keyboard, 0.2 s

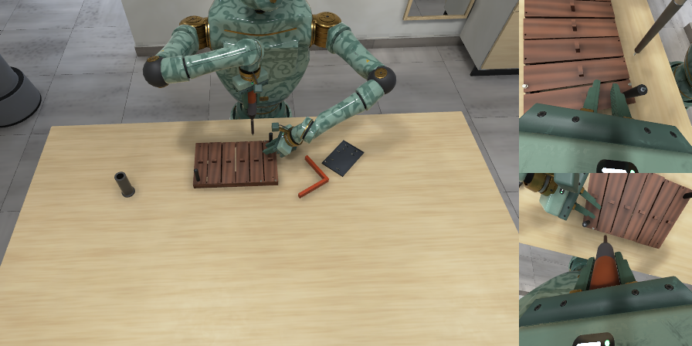R -41 957 977, 0 100 -1, -85 0 -52, 34. L 17 1137 914, -65 73 22, 31 -1 95, 20. Base. Camera 1190, -1 82 58, 100 1 0

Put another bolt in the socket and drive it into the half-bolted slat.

R> a3 f13 w2 x34 L> f2
